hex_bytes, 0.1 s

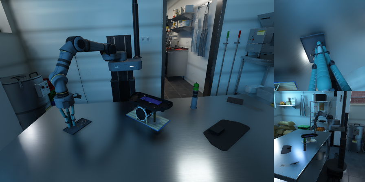R -441 484 696, 1 100 0, -100 1 -5, 17. Base. Camera 512, -2 37 93, 100 5 0

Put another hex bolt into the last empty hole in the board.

7FF800822800800800DE4800800800
